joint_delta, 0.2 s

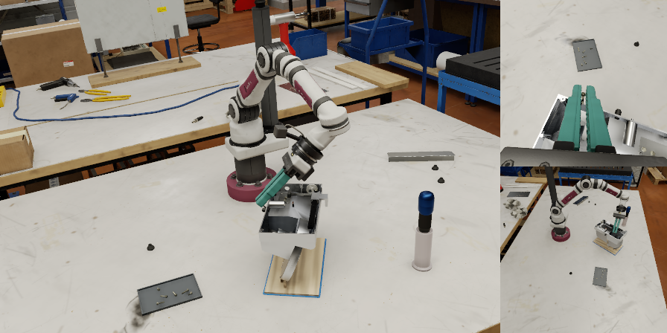R joints -4 43 72 -76 102 -87, 451 -136 234, -16 -71 -68, -96 29 -7, 6. Camera 1382 -471 818, -85 29 -45, 37 92 -10

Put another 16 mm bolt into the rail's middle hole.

R453537492414578469494
